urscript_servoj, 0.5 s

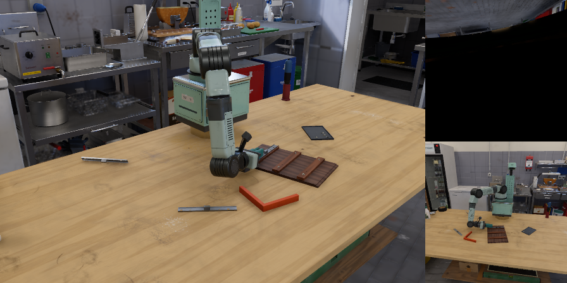R joints 37 84 4 82 39 89 12, 349 -84 43, -23 96 -16, -97 -23 -1, 5. Camera 1220 -1065 647, -69 60 -40, 66 75 0
servoj([0.6466, 1.4605, 0.0776, 1.4359, 0.6720, 1.5572, 0.2049])
rq_move(240)

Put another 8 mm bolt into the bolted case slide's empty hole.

servoj([0.6464, 1.4663, 0.0775, 1.4302, 0.6718, 1.5571, 0.2047])
rq_move(241)
